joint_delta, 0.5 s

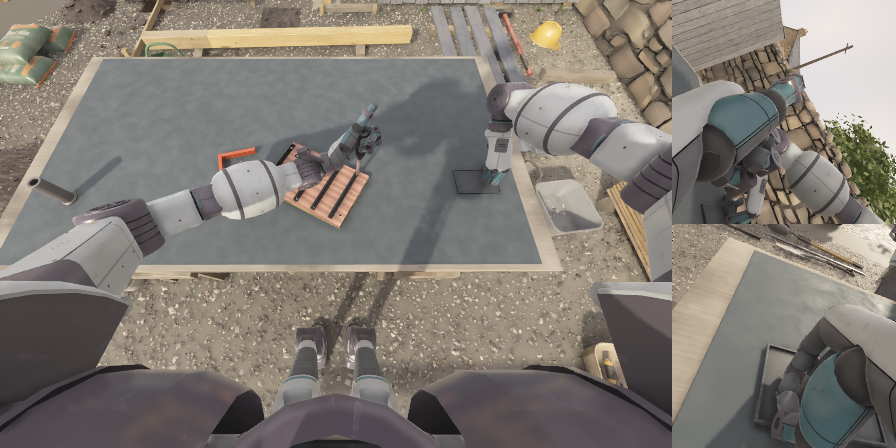R joints 73 49 -82 60 85 -102 -153, 604 -532 4, -1 -18 -98, -98 19 -2, 0, tips 24 49 133, 28 65 135, 9 56 78. L joints 53 32 -77 91 23 35 121, 570 -138 217, -35 -88 31, -94 35 -7, 0, tips 84 -118 98, 31 -44 81, 7 -42 73. Torso joints 533. Base. Head 0 68. Camera 129 0 725, 38 0 -93, 0 -100 0

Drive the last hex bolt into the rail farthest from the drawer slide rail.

R502505502509501494504500t501503498i501497498m500500500 L468496536513516477462500t499500500i500498495m500496497 B500500500
